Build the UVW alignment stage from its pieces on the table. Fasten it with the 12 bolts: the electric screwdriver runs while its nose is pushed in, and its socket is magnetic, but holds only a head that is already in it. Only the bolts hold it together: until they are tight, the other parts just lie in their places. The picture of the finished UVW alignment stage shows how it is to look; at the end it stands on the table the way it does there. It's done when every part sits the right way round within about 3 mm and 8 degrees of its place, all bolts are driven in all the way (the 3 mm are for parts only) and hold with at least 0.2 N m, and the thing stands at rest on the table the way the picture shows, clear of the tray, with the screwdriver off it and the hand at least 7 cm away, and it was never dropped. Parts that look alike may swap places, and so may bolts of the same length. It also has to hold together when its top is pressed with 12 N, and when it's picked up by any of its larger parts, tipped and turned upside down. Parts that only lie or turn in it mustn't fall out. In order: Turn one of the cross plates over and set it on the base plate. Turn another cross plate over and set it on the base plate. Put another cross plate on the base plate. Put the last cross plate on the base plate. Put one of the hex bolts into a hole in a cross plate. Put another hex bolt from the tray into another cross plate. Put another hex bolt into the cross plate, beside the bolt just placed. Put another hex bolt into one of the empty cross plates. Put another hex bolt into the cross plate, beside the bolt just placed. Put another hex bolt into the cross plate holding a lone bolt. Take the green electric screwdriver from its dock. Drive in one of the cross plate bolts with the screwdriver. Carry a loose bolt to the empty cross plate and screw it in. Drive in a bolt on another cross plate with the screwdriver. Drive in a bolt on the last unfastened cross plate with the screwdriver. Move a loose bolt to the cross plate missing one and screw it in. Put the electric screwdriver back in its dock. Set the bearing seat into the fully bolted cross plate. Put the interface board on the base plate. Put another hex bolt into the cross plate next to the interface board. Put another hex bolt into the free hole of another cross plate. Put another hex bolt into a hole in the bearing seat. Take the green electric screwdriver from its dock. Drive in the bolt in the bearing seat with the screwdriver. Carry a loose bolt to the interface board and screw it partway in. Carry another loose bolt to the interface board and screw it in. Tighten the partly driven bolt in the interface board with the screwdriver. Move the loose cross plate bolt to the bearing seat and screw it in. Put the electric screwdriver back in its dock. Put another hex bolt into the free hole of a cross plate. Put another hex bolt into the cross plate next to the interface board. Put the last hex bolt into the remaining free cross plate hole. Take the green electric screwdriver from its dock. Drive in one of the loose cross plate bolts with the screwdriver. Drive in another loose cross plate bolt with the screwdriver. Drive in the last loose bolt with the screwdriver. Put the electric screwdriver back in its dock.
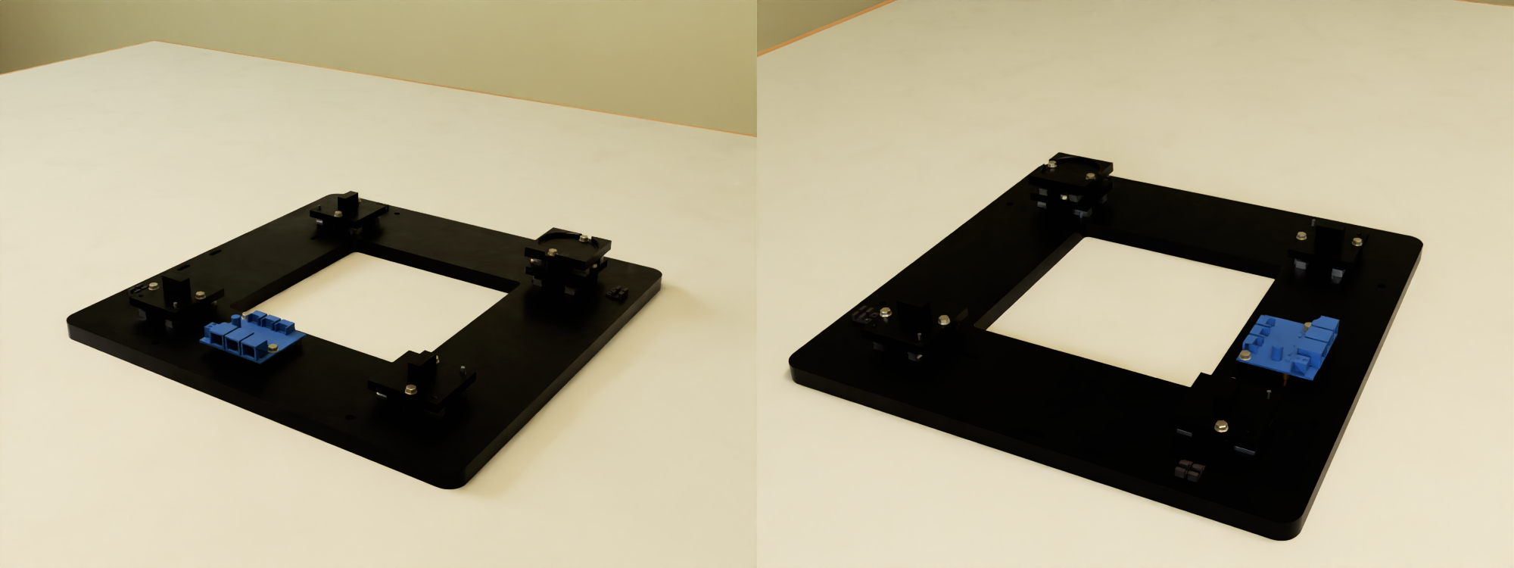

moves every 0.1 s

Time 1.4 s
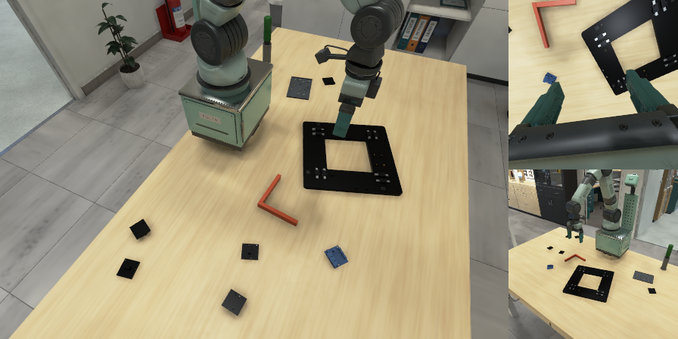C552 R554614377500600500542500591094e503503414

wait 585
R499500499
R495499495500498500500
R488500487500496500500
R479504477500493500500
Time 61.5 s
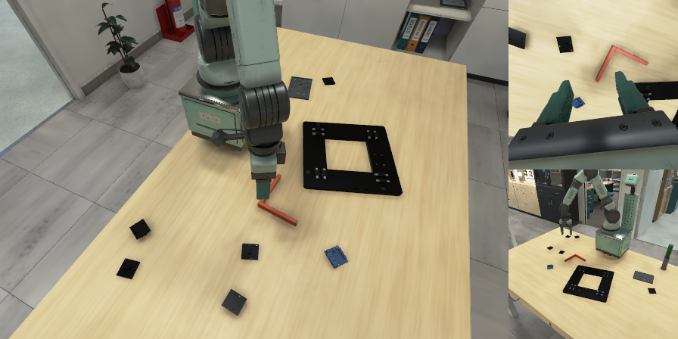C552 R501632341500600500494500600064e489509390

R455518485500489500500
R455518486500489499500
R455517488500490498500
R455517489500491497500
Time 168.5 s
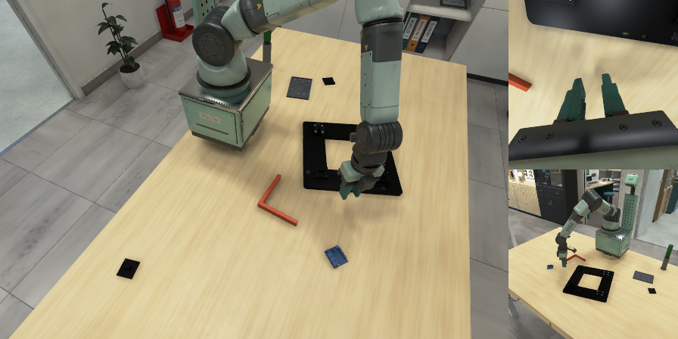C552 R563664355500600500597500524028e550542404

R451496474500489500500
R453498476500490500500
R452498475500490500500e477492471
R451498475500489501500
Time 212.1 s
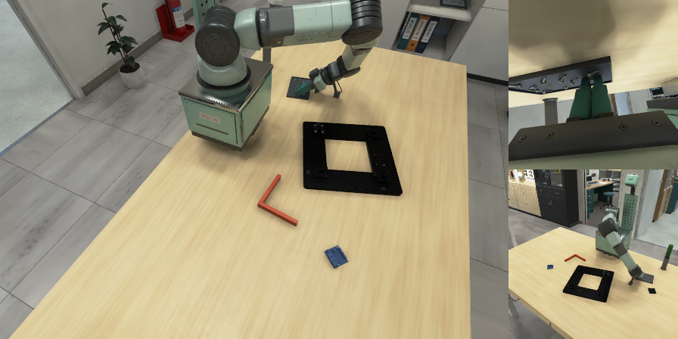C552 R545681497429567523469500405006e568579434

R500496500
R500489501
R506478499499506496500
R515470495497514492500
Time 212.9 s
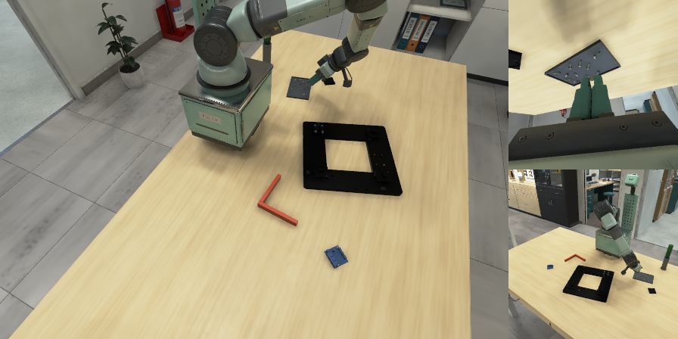C552 R559665492458583537434500425006e561555425

R529493487491525490500
R528494485490524490500
R529495483488525491500
R528496483488524493500
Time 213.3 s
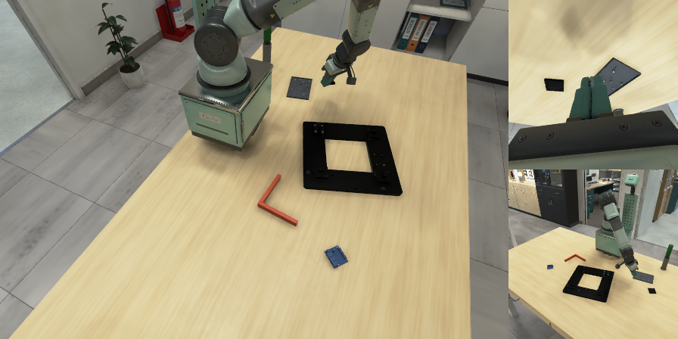C552 R571663485483593534411501454006e555542429

R529497481487525493500
R528497480486525494500
R527497479485525496500
R527498478485525497500e487492545
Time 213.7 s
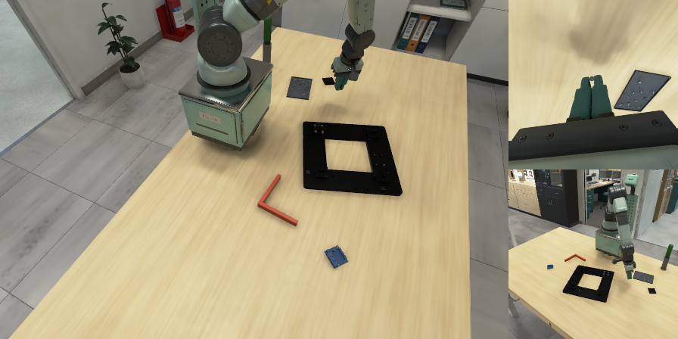C552 R583662476499599517401501489006e549534442

R526499477485525499500
R525499476485525500500
R525500474485524501500
R525501474485524502500
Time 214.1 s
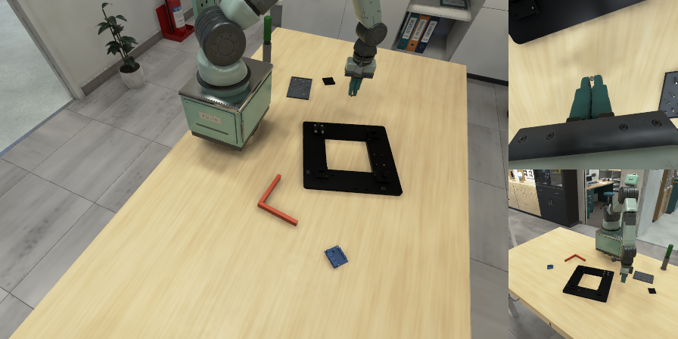C552 R594662465501600495403502525006e547535459

R524502472486525504500
R523503471486526506500
R522505469486526507500
R520506469487525507500
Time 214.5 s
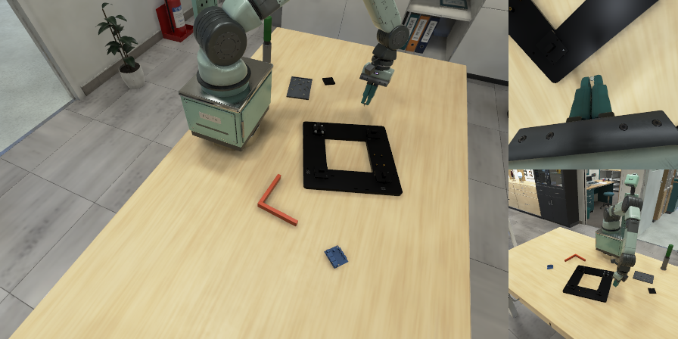C552 R603663453486596478419502559006e552547466

R520507468488524508500
R521507466489524510500
R519509467491524510500
R516511469492523510500
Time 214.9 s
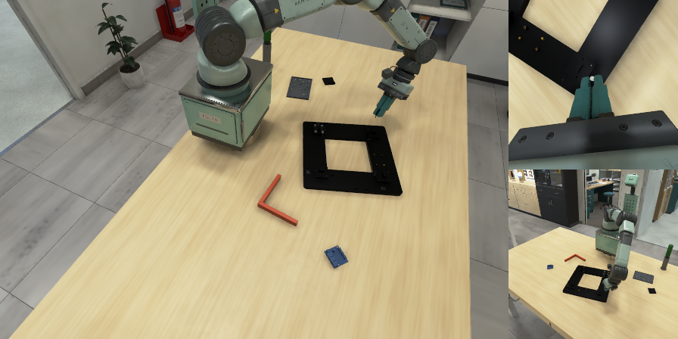C552 R611666439464589473445503583006e562568460

R512514474494518509500
R508516480496513507500
R505516488498507503500
R502515495500503501500
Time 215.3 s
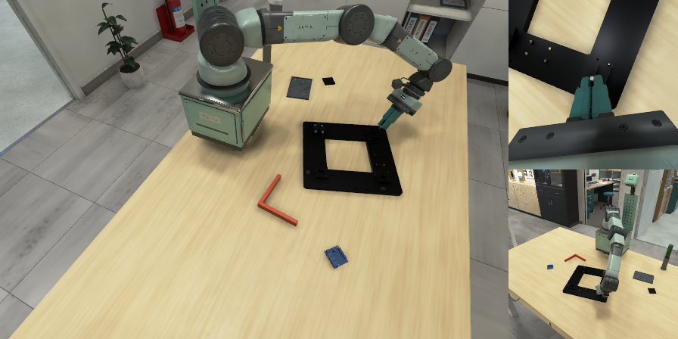C552 R614672432452584475459504591006e567589449

R501510499
hold
hold
hold
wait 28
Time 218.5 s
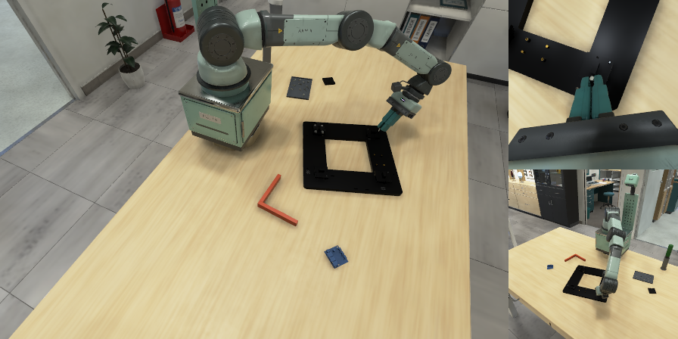C552 R614674432452584476459503591006e567592447

R500501500500500499500
R502503500500500493500
R502503501501500489500
R501502501501500492500
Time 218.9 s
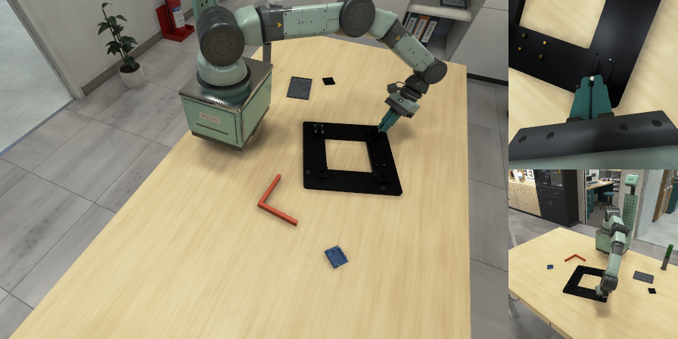C552 R615675432461589476460507591006e567585450

hold
R500502499
R500503499
hold
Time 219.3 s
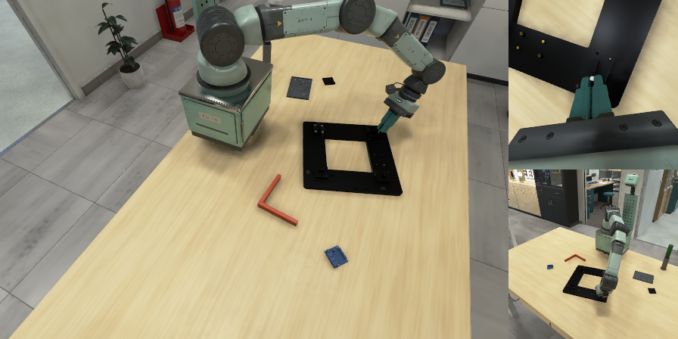C552 R615676432462589476460507591006e567583451

R500503500
hold
hold
hold
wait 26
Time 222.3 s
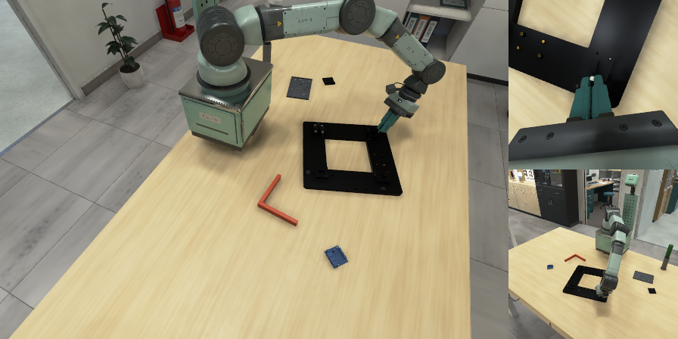C552 R615676432461589476460507591006e567583451

R499502500
R500501500500500502500
R500500500499500508500
R500500500499500511500
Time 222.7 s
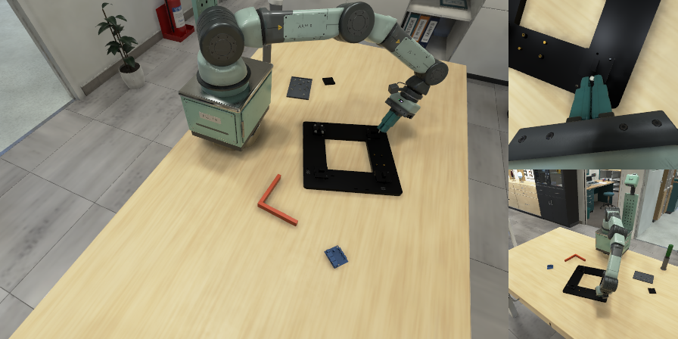C552 R615676432455586475459505591006e567588449

R499501501500500508500
R499502500500500503500
R500502500
R501503500
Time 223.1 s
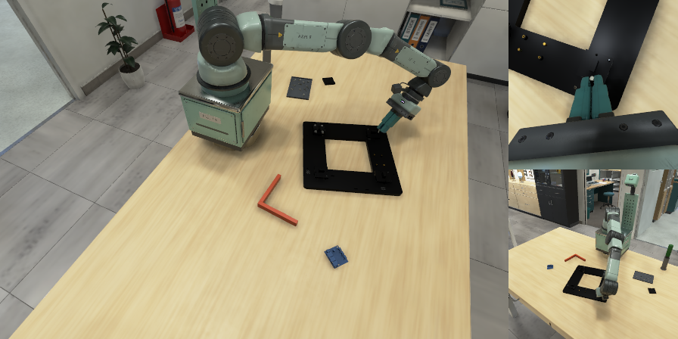C552 R615676432451583475459503591006e567598446

hold
hold
hold
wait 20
R500501500
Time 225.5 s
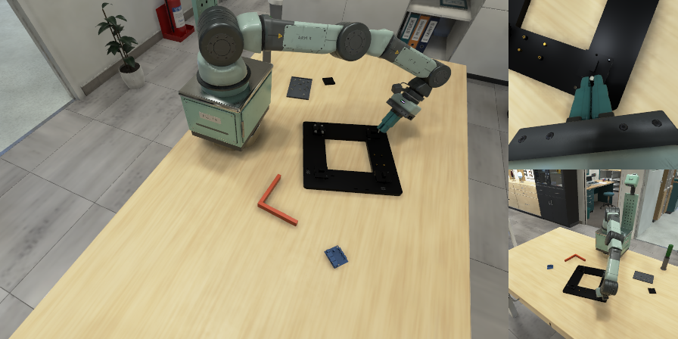C552 R615676432450583475459503591006e567599445

R500498500
R501496500500499496500
R501497500498499490500
R500499500498500490500
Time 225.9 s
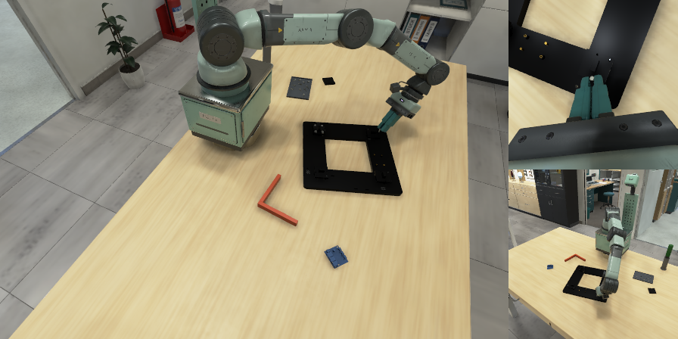C552 R615675432456586474459507591006e567589450

R500501499499500494500
R501502499
R500503500
R500502501
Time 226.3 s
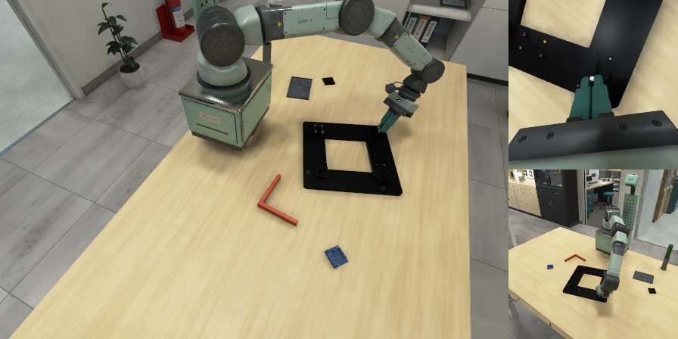C552 R615676432461588473459510591006e566584452

hold
hold
R500502500
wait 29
R500501500
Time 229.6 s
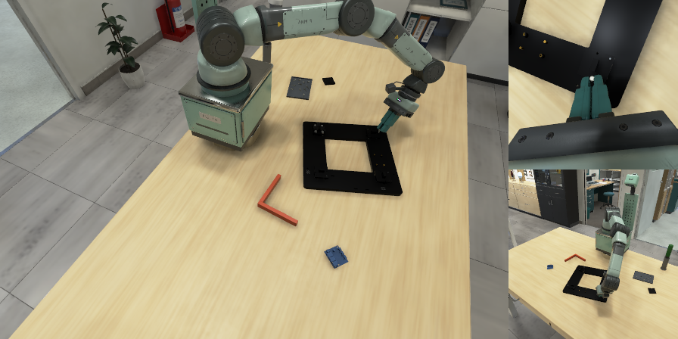C552 R615676432461588473459510591006e566585452

R500501500500500501500
R500500500501501506500
R499499500502501511500
R499500500501501509500
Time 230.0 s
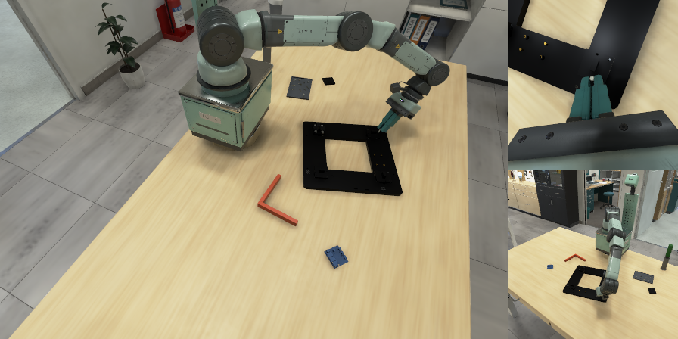C552 R615676432452584475459504591006e567593448

R499502500
R499503500
R500502500
R500502500
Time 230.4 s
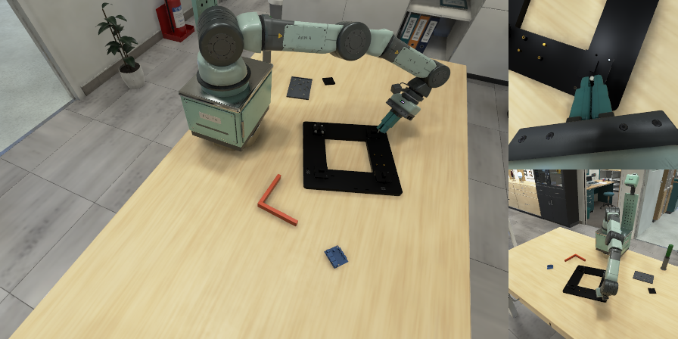C552 R615676432450583475460504591006e567599445

hold
hold
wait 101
R500501501500500500506
hold
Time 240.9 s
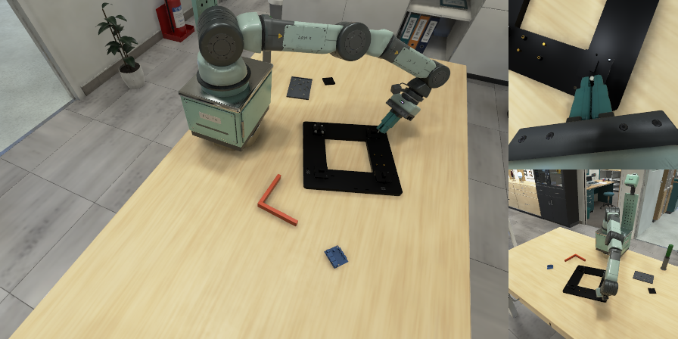C552 R615677432451583475460504591006e567599445

hold
hold
R501498500
R502491500
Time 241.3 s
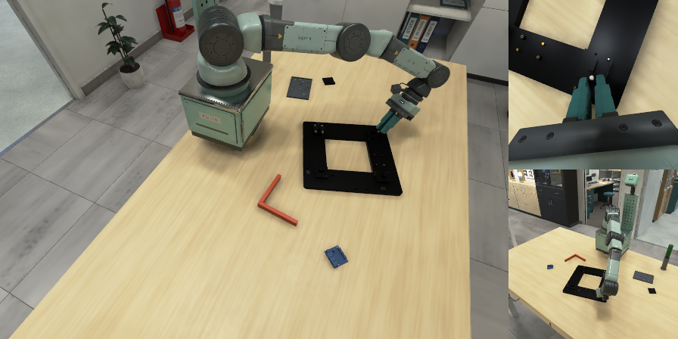C552 R615677432451583475460504591012e567600445

R502485502501499500500
R499482507501497498500
R495482514502494496500
R491483522504490494500e490443535
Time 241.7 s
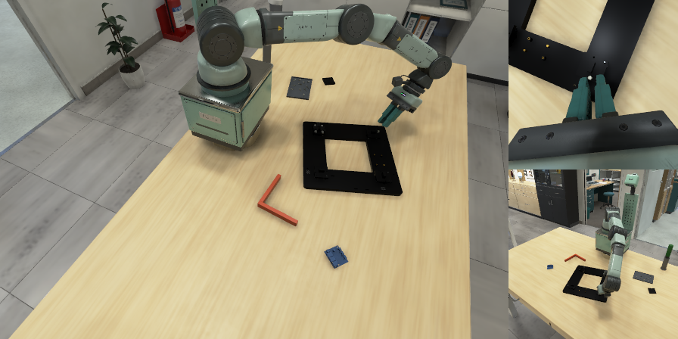C552 R614670435454585474456503590012e567586451

R487486528505488492500
R483487535506485490500
R479489540508482490500
R476492541510481490500
